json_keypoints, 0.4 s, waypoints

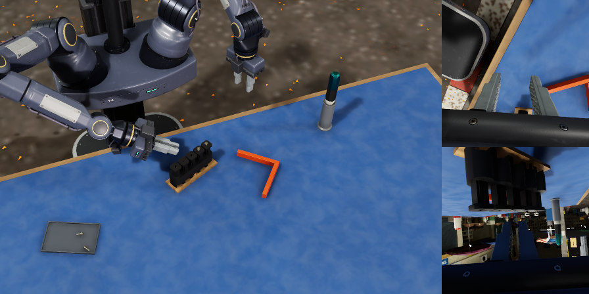R 497 36 117, 30 85 -44, -94 34 1, 8. L 371 299 172, 0 0 -100, 91 41 0, 38. Base. Camera 1579 -242 1469, -59 23 -77, 35 94 1
{"right": {"points": [460.7, -65.4, 169.8, 510.4, 31.3, 117.0, 483.9, 40.9, 117.2]}, "left": {"points": [371.9, 299.0, 292.4, 397.8, 311.3, 172.4, 345.1, 287.6, 172.5]}, "base": [0.0, 0.0, 0.000]}

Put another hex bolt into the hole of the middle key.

{"right": {"points": [461.7, -62.8, 168.6, 507.6, 35.2, 115.7, 488.6, 42.1, 115.9]}, "left": {"points": [370.8, 299.0, 292.4, 397.6, 311.2, 172.6, 344.9, 287.5, 172.3]}, "base": [0.0, -0.5, 0.000]}
